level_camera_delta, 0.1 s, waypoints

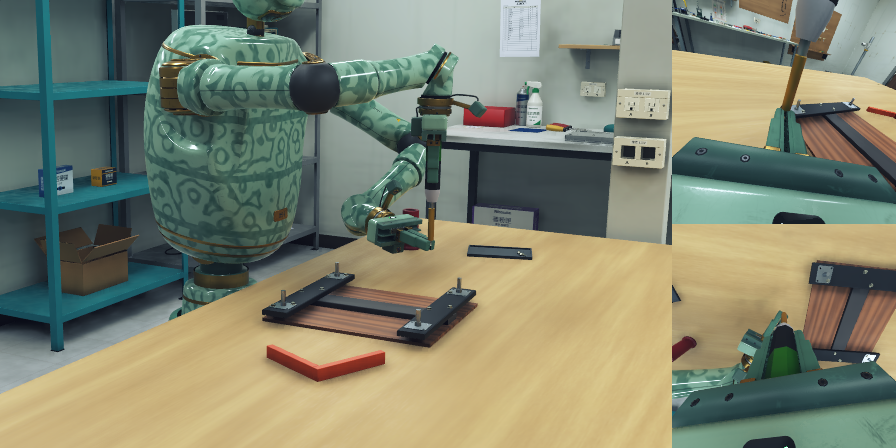R 194 272 1843, 0 100 0, -11 0 -99, 30. L 187 412 1852, 62 12 -78, -78 0 -62, 3. Base. Camera 502, 0 20 98, 100 -2 0

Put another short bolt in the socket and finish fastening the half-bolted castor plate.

R499498501500500500471 L500501500500500501499 B500500500
